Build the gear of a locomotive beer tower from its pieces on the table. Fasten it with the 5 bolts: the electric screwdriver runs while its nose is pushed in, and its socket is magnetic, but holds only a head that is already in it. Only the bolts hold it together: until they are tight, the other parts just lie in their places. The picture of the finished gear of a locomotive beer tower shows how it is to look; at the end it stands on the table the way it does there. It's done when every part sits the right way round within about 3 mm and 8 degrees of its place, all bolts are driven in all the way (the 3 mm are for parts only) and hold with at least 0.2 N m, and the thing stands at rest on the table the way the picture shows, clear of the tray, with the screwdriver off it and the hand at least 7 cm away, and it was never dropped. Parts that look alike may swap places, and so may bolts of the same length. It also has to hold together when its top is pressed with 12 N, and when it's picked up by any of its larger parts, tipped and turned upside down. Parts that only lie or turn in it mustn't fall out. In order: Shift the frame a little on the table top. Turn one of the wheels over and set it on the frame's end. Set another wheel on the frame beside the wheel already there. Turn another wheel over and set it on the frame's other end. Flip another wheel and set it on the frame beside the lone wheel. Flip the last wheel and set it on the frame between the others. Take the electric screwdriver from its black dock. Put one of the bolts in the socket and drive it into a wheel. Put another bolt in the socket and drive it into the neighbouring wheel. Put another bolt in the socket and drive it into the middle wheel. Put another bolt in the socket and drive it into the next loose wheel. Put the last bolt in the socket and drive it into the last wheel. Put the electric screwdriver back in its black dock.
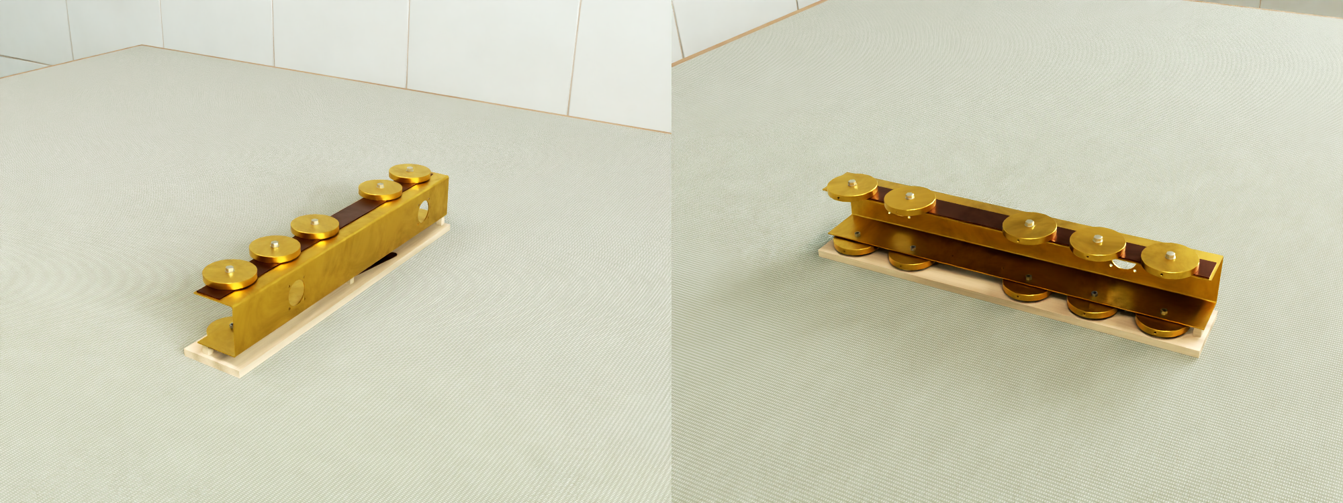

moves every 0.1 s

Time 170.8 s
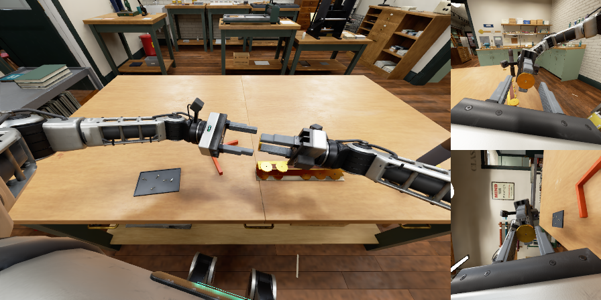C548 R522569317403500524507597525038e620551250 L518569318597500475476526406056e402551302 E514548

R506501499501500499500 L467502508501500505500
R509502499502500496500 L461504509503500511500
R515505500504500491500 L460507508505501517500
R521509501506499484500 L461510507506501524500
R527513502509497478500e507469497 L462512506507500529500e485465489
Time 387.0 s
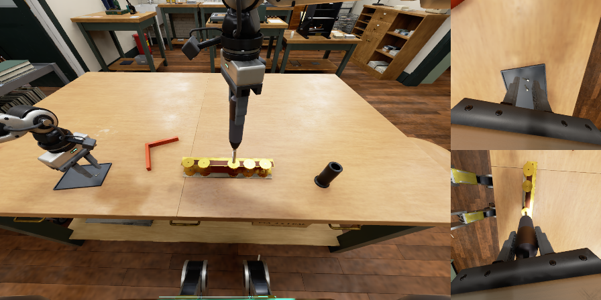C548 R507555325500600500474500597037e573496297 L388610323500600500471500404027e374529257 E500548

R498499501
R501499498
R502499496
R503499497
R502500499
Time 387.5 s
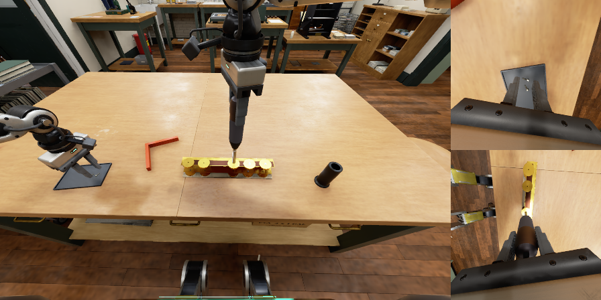C548 R507555324499600501474499597037e574496296 L388610323500600500471500404027e374529257 E500548

R500500502
R499500504
R499500505500500499500
R500500502
R500500498
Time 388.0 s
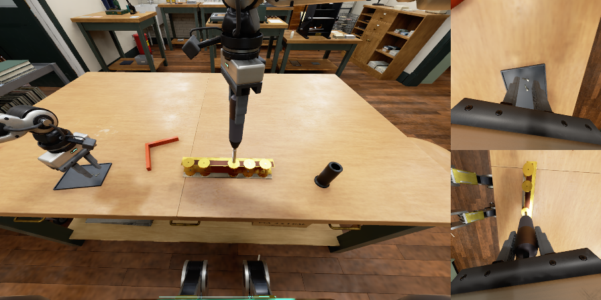C548 R507555325500600499474501597037e573497297 L388610323500600500471500404027e374529257 E500548

hold
hold
hold
hold
hold
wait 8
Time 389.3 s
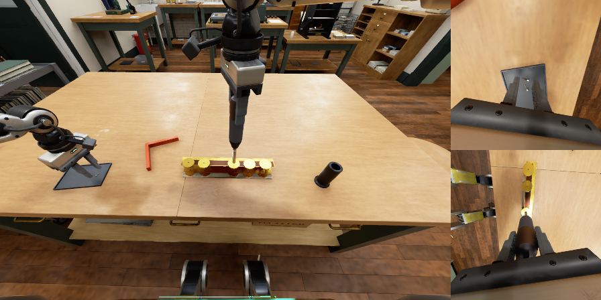C548 R507555325500600500474500597037e574496297 L388610323500600500471500404027e374529257 E500548

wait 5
R500501500
R500502500
R500503500
R500504500
R501505499
R501505499
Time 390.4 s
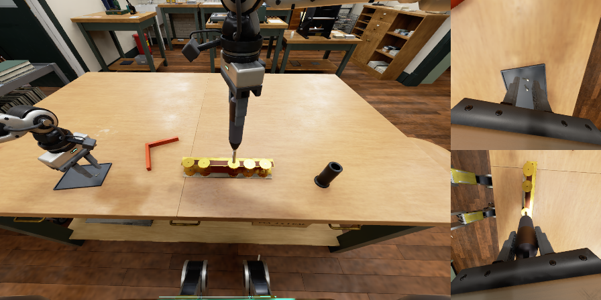C548 R507556325500600500474500597037e574497297 L388610323500600500471500404027e374529257 E500548

R500505500
R500506500
R500506500
R500507501
hold
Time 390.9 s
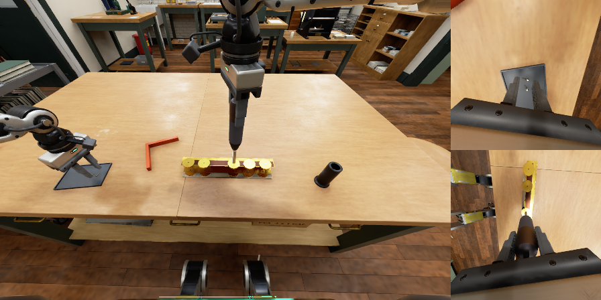C548 R507557325500600500474500597037e573497297 L388610323500600500471500404027e374529257 E500548

hold
hold
L500500501
hold
hold
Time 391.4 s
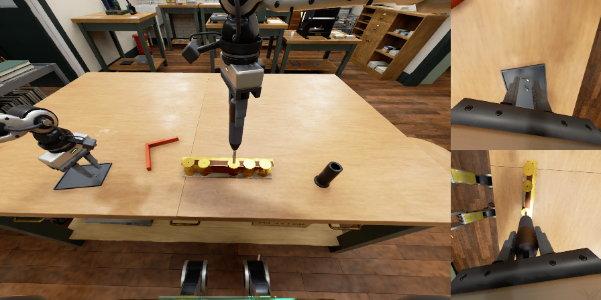C548 R507557325500600500474500597037e573497297 L388610323500600500471500404027e374529257 E500548

hold
hold
hold
hold
hold
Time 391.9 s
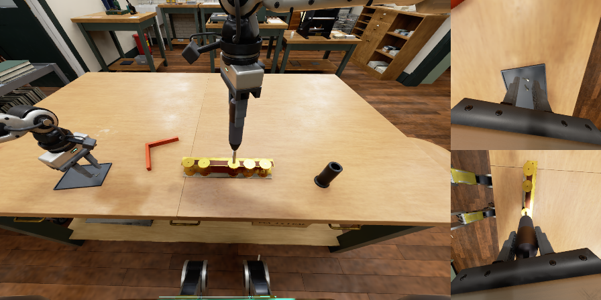C548 R507557325500600500474500597037e573497297 L388610323500600500471500404027e374529257 E500548

hold
hold
hold
hold
hold
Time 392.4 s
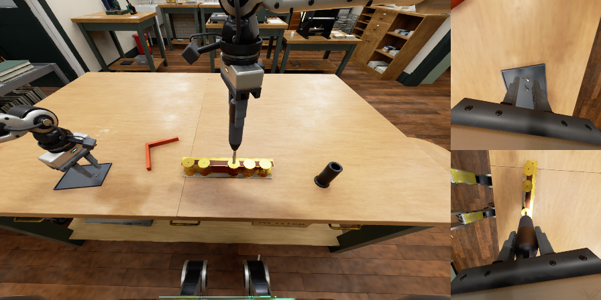C548 R507557325500600500474500597037e573497297 L388610323500600500471500404027e374529257 E500548

hold
hold
hold
hold
hold
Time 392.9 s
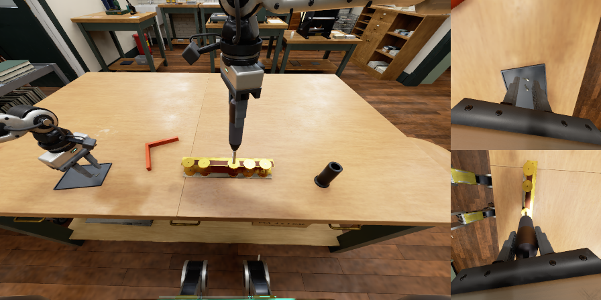C548 R507557325500600500474500597037e573497297 L388610323500600500471500404027e374529257 E500548

hold
hold
hold
hold
hold
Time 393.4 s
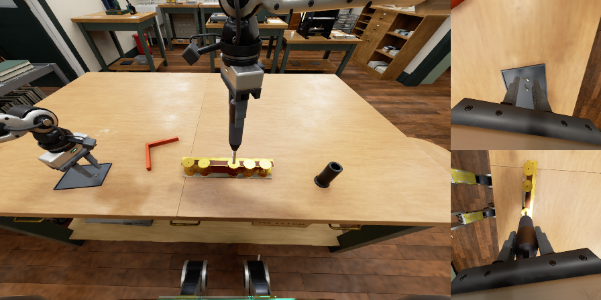C548 R507557325500600500474500597037e573497297 L388610323500600500471500404027e374529257 E500548

hold
hold
hold
hold
hold
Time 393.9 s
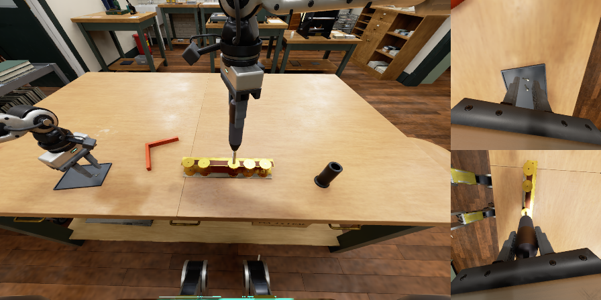C548 R507557325500600500474500597037e573497297 L388610323500600500471500404027e374529257 E500548

hold
hold
hold
hold
hold
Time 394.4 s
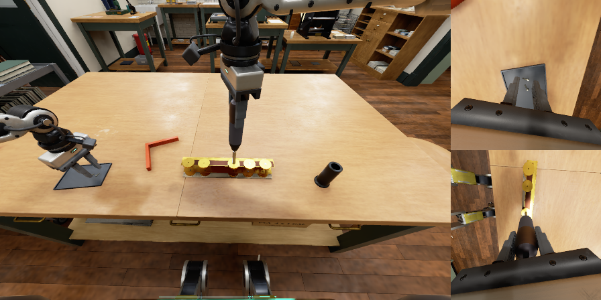C548 R507557325500600500474500597037e573497297 L388610323500600500471500404027e374529257 E500548

hold
hold
hold
hold
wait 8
L500500500500500500503
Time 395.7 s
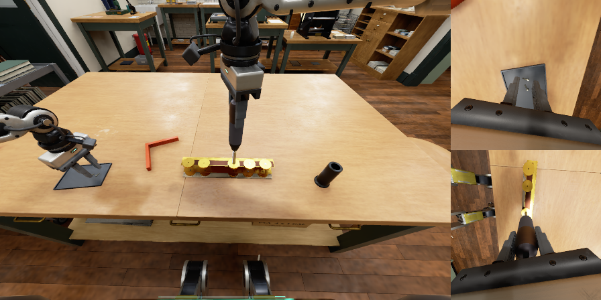C548 R507557325500600500474500597037e573497297 L388610323500600500471500404027e374529257 E500548

L500502500
L500503501500499500492
L500506501500498500500
L500509500500498500500
L500510500500498500500
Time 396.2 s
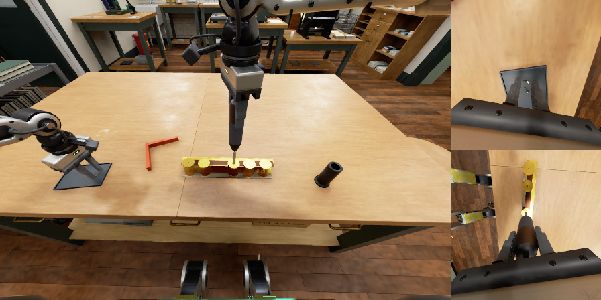C548 R507557325500600500474500597037e573497297 L387613323500600500474500403022e374530258 E500548

L500508501
L500506501
L500504500
L500503500
hold
hold
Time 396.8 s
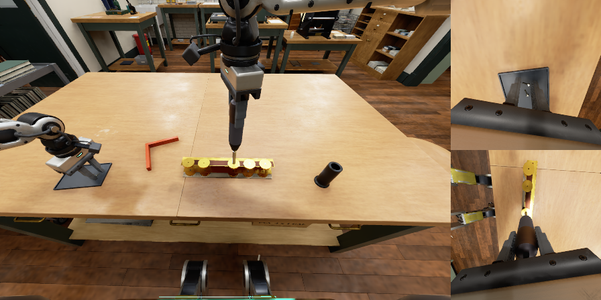C548 R507557325500600500474500597037e573497297 L387615323500600500475500403022e374530259 E500548

L500501500499500500478
hold
hold
hold
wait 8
L500499500
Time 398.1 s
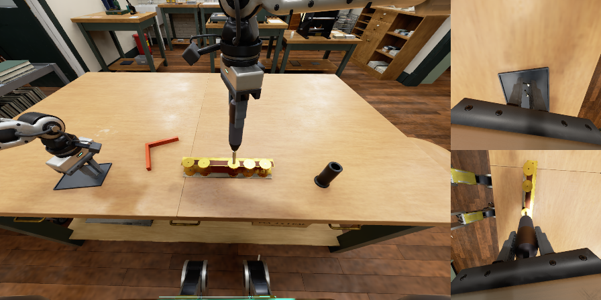C548 R507557325500600500474500597037e573497297 L388615323500600499474499403014e375530259 E500548

L500497500500499500500
L500494501501498500500
L500493502500495500500
L500495504500488500500
L500497506500481500500
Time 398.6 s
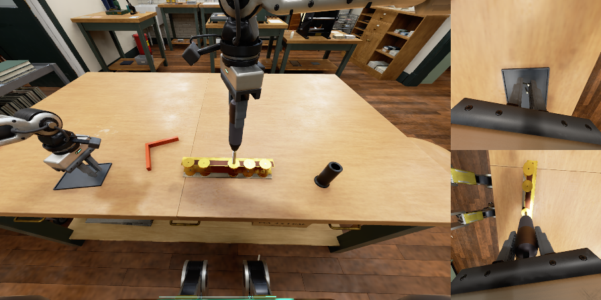C548 R507557325500600500474500597037e573497297 L387612324500600500487500401014e374530258 E500548

L500499507500475500500
L500501507500473500500
L500503506500477500500e503497508
L500504505500485500500
L501505502500492500500
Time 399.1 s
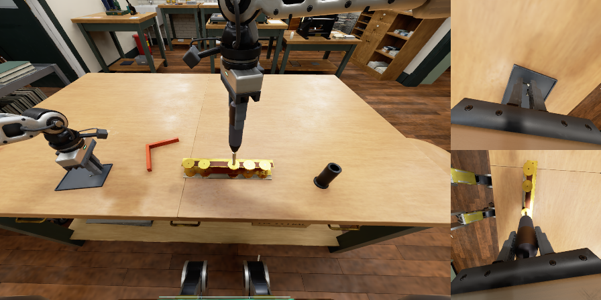C548 R507559325500600500474500597037e573498297 L387615327500600500525500403014e376530262 E500548

L500506500
L500504500
L500503500
hold
L500501500500500500514
